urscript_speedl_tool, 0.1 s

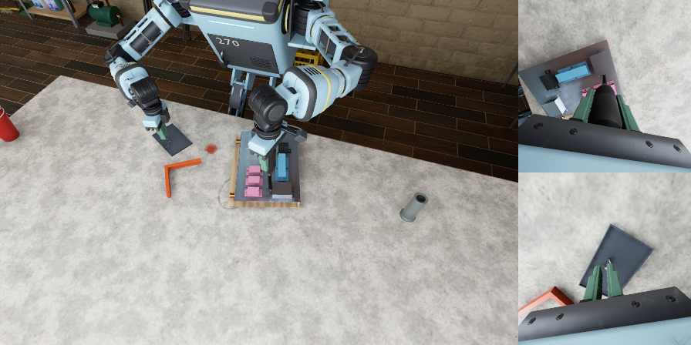R -390 813 785, 1 100 0, 12 0 99, 10. L 8 661 524, 1 100 0, -55 0 -84, 37. Base. Camera 857, -3 81 59, 100 3 0

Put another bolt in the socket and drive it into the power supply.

speedl(in_tool([0.000, 0.000, 0.000, 0.00, 0.00, 0.00]), a=5) # right
rq_move(232) # right
speedl(in_tool([0.021, -0.008, 0.020, 0.00, 0.00, 0.00]), a=5) # left
rq_move(192) # left
set_base([0.000, 0.000, 0.00])
